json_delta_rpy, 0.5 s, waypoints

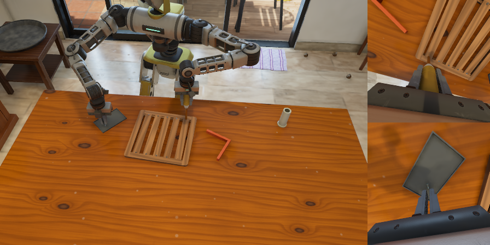R 497 -138 40, 0 0 -100, -30 95 0, 6. L 329 248 145, 1 0 -100, 34 -94 1, 31. Base. Camera 1267 555 1171, -61 -21 -77, -32 95 0

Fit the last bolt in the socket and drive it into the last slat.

{"right": {"position": {"x": -0.1, "y": -0.2, "z": 0.3}, "grip": 0.07}, "left": {"position": {"x": -1.3, "y": 1.9, "z": 6.1}, "rotation": {"roll": 0.0, "pitch": -0.1, "yaw": 0.0}, "grip": 0.19}}
